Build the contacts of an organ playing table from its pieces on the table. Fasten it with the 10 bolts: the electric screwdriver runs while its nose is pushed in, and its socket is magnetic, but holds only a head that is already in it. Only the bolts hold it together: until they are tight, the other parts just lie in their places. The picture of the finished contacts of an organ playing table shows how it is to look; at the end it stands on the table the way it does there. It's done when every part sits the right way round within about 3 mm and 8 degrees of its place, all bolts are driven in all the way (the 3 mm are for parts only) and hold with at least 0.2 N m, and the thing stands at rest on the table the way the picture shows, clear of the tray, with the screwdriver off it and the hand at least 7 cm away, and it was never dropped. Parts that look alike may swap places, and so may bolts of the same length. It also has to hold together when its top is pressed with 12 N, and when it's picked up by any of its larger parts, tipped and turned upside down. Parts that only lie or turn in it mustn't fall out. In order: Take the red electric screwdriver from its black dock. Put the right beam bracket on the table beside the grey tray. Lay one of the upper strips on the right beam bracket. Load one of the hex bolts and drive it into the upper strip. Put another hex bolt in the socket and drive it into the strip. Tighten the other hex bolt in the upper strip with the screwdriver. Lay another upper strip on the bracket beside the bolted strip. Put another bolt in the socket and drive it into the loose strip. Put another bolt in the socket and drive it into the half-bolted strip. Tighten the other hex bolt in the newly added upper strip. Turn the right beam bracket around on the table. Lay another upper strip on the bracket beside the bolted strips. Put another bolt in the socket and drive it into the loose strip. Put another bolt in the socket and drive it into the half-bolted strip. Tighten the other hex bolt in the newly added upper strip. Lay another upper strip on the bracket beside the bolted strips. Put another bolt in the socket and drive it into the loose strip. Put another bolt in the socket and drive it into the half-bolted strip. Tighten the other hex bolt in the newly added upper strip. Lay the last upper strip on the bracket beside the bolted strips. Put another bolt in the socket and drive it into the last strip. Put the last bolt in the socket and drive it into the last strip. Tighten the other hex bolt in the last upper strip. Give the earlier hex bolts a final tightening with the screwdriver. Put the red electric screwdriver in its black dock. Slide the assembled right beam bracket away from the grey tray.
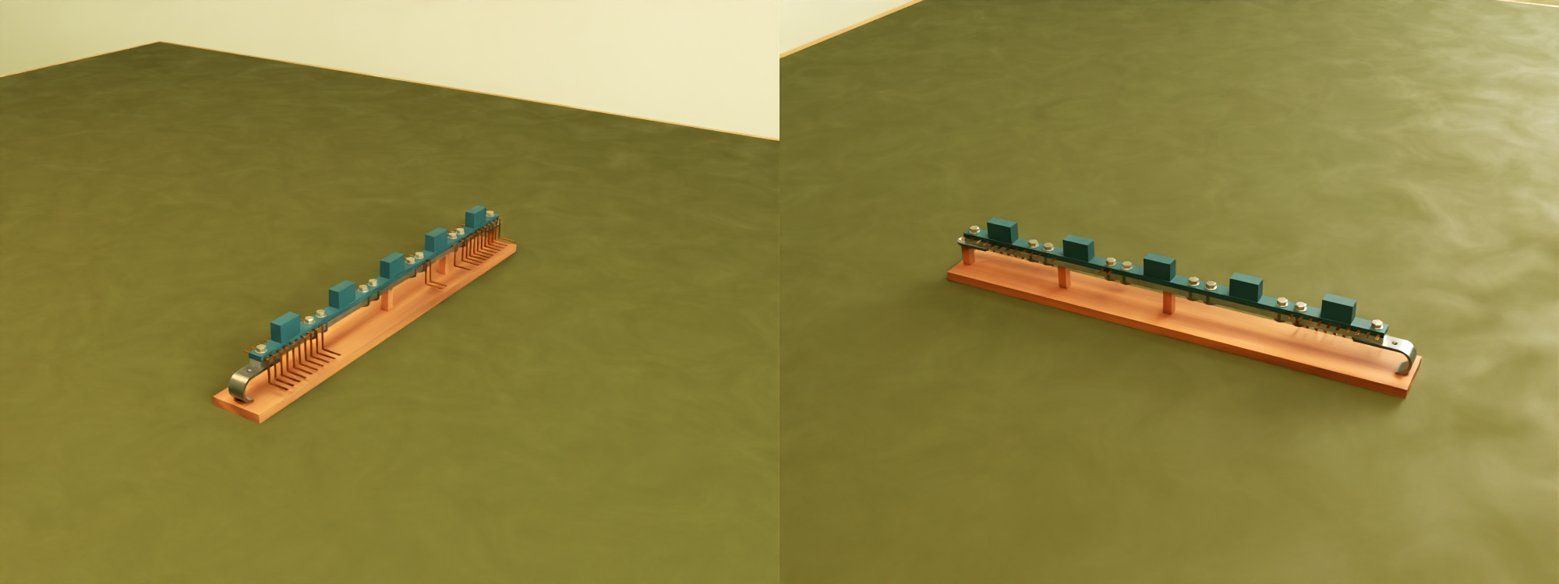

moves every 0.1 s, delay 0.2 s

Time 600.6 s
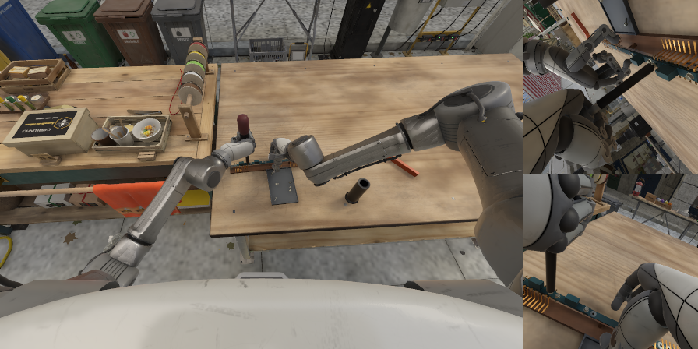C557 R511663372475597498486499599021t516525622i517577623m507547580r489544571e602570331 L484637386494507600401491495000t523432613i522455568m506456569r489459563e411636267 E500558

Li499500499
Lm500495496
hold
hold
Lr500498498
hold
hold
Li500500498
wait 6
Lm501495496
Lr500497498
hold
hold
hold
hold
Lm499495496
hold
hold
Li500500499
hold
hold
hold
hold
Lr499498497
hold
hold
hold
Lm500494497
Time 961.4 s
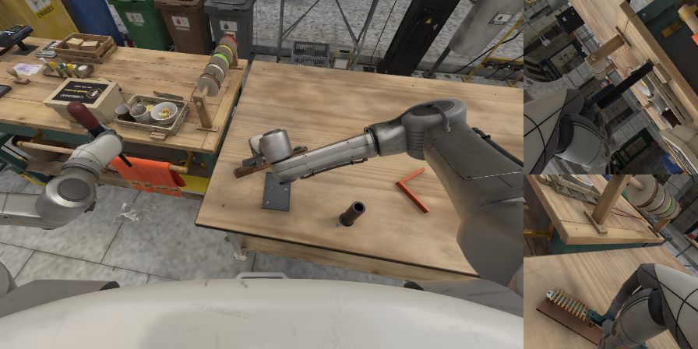C559 R497663364501600501462500592000t518541622i519561624m507548569r489546562e590583327 L388611349430507571429489431000t523431612i522455568m506457569r489459563e351539267 E500558

Rt498505499 Lr499500497
Rt498505499
Rt498505499
Rt498505498
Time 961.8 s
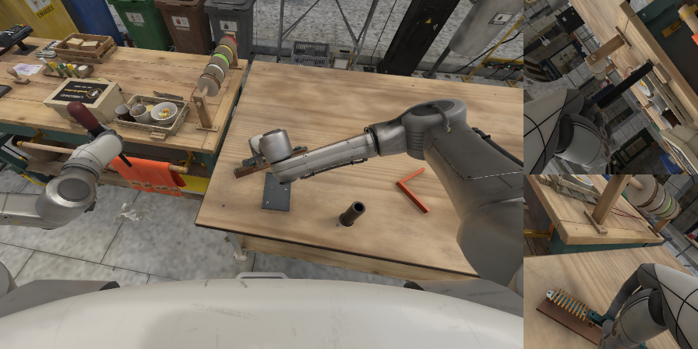C559 R497663364501600501462500592000t518541622i519561624m507548569r489546562e590583327 L388611349430507571429489431000t523431612i522455568m506457569r489459563e351539267 E500558

Rt498505498 Lr500499498
Rt498505498
Rt498505498
Rt498505498
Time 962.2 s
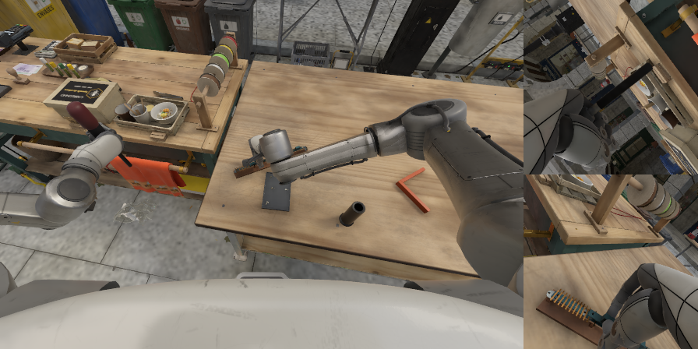C559 R497663364501600501462500592000t518541622i519561624m507548569r489546562e590583327 L388611349430507571429489431000t523431612i522455568m506457569r489460563e351539267 E500558

Rt498505498
Rt498505498 Lr501499498
Rt498505498
Rt498505498
Rt498504499
Rt498504499
Rt498505499
Rt498505498 Lr499499498
Rt498505498
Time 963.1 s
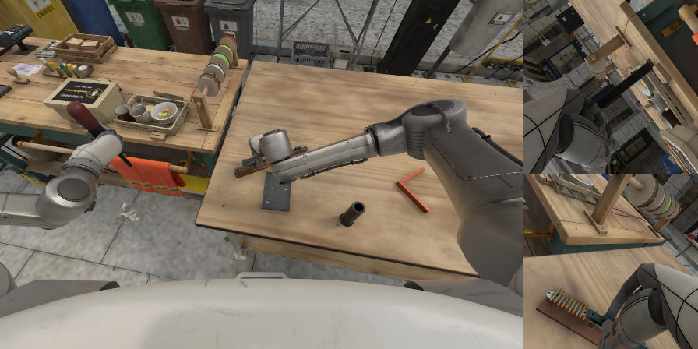C559 R497663364501600501462500592000t518541622i519561624m507548569r489546562e590583327 L388611349430507571429489431000t523431612i522455568m506457569r490459563e351539267 E500558

Rt498505498
Rt498505498
Rt498505498
Rt498505498
Rt498505498
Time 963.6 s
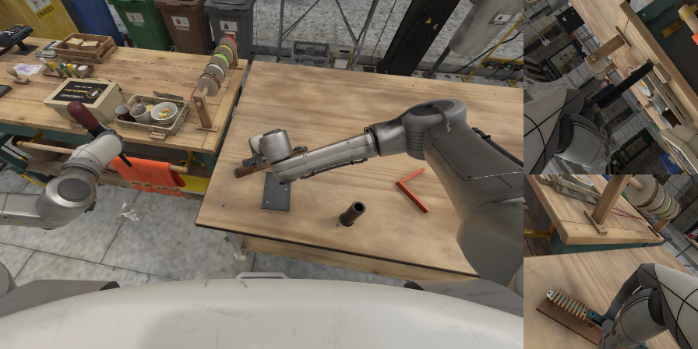C559 R497663364501600501462500592000t518541622i519561624m507548569r489546562e590583327 L388611349430507571429489431000t523431612i522455568m506457569r489459563e351539267 E500558

Rt498504498 Lm500493495
Rt498504498
Rt498505499
Rt498505499 Lr500499498
Rt498505499
Rt498505498
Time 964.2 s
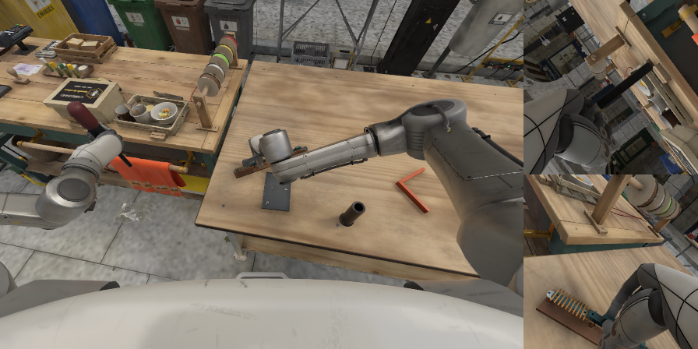C559 R497663364501600501462500592000t518541622i519561624m507548569r489546562e590583327 L388611349430507571429489431000t523431612i522455568m506457569r489459563e351539267 E500558

Rt498505498
Rt498505498
Rt498505498 Lm500492496
R501500498t498505498
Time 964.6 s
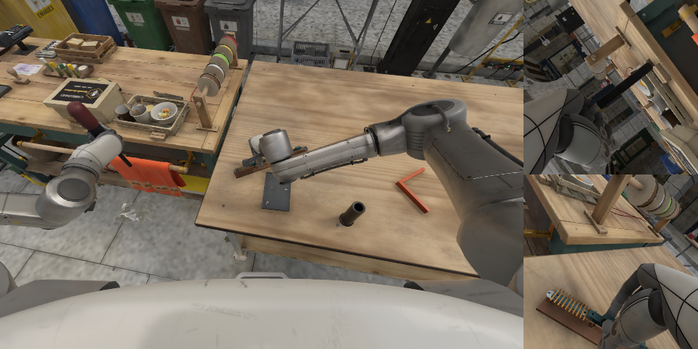C559 R497663364501600501462500592000t518541622i519561624m507548569r489546562e590583327 L388611349430507571429489431000t523431612i522455568m506457569r489459563e351539267 E500558

R501502498t498505498
R501502499t498505498
R501502499t498505498
R501501499t498505498
R501501499t498505499
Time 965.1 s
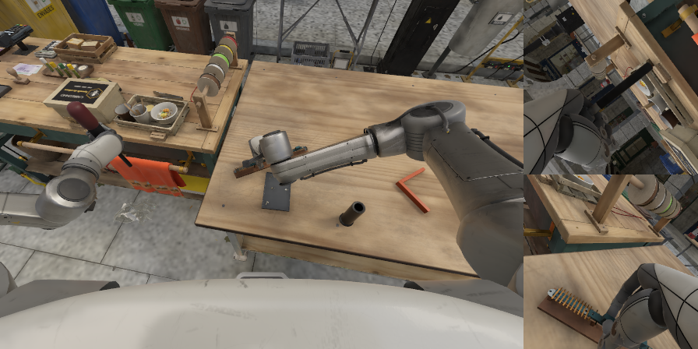C559 R497663363501600501462500592000t518541622i519561624m507548569r489546562e590583326 L388611349430507571429489431000t523431612i522455568m506457569r489459563e351539267 E500558

R500501500t498505499
Rt498505498 Lm499493496
R501500499t498505498
Rt498505498 Lr501498498
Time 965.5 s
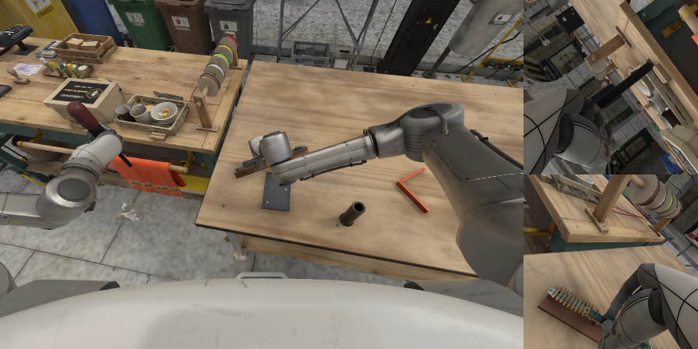C559 R497664364501600501462500592000t518541622i519561623m507548569r489546562e590584326 L388611349430507571429489431000t523431612i522455568m506457569r489459563e351539267 E500558

R502500499t498505498
Rt498505498
R502499500t498505498 Lr500499498
Rt498505499
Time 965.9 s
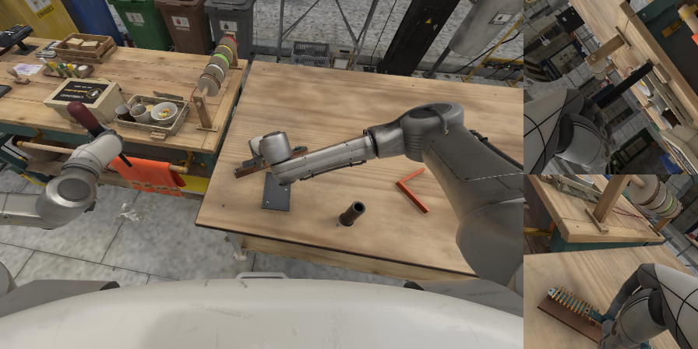C559 R497664364501600501462500592000t518541622i519561623m507548569r489546562e590584326 L388611349430507571429489431000t523431612i522455568m506457569r490459563e351539267 E500558

Rt498505499 Lr499499498
R501500499t498505498
Rt498505498
Rt498505498
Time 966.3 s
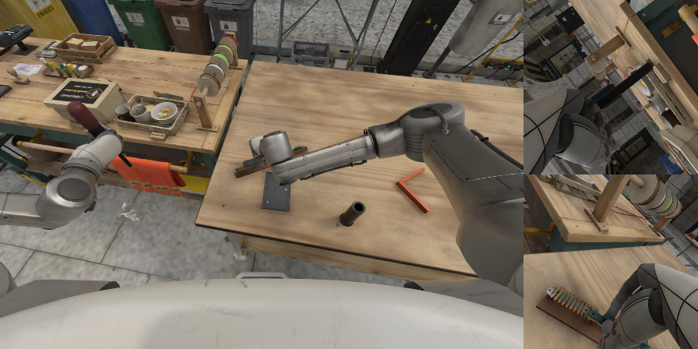C559 R497664364501600501462500592000t518541622i519561623m507548569r489546562e590584326 L388611349430507571428489431000t523431612i522455568m506457569r490459563e351539267 E500558

Rt498505498
Rt498505498
Rt498505499 Lm500493496
Rt498505499
Rt498505499
Rt498505498
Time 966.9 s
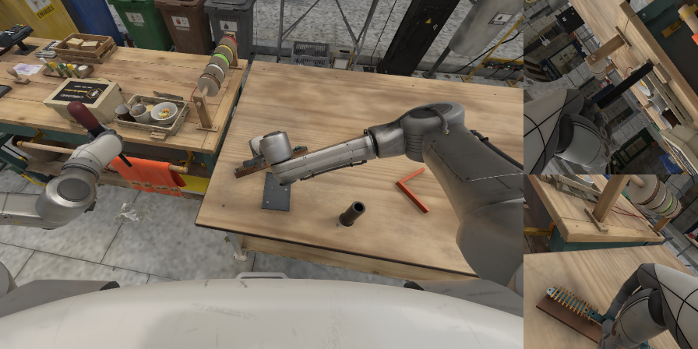C559 R497664364501600501462500592000t518541622i519560623m507548569r489546562e590584326 L388611349430507571429489431000t523431612i522455568m506457569r489459563e351539267 E500558

Rt498505498
Rt498505498
Rt498505498
Rt498505499
